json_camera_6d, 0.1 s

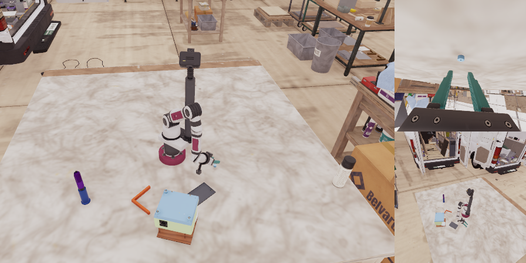R 108 174 1766, 47 14 87, -77 -43 48, 36. Camera 1292, 3 -78 -63
{"arm": {"position": [0.108, 0.174, 1.766], "rotation": [-0.440, 0.893, 0.092, -0.768, -0.427, 0.478], "gripper": 0.036}}

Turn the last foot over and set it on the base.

{"arm": {"position": [0.108, 0.174, 1.766], "rotation": [-0.440, 0.894, 0.091, -0.768, -0.426, 0.478], "gripper": 0.039}}
